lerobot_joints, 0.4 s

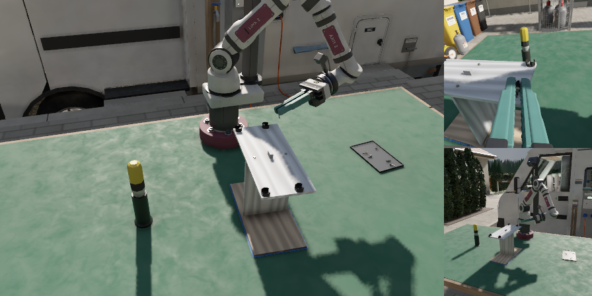R joints -56 35 112 -89 121 -53, 267 82 238, 24 -94 -24, -96 -19 -21, 6. Camera 1079 -308 745, -78 22 -58, 27 96 0
{"j1.pos": -56.1, "j2.pos": 35.3, "j3.pos": 112.3, "j4.pos": -88.8, "j5.pos": 121.4, "j6.pos": -52.9, "grip.pos": 8}

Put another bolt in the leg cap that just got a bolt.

{"j1.pos": -57.7, "j2.pos": 32.8, "j3.pos": 127.0, "j4.pos": -93.8, "j5.pos": 111.4, "j6.pos": -54.0, "grip.pos": 0}
